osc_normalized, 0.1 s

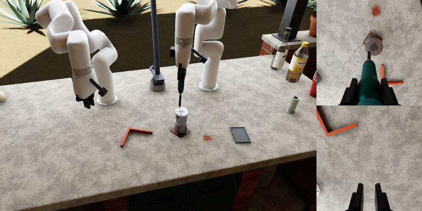R 431 -411 270, 0 0 -100, 72 -69 0, 17. L 401 16 337, 1 1 -100, 88 -48 1, 34. Camera 1367 -335 930, -77 19 -61, 24 97 0

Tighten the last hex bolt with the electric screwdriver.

[0.000, 0.000, 0.000, 0.000, 0.000, 0.000, 0.62, 0.000, 0.000, -0.009, 0.000, 0.000, 0.000, 1.00]
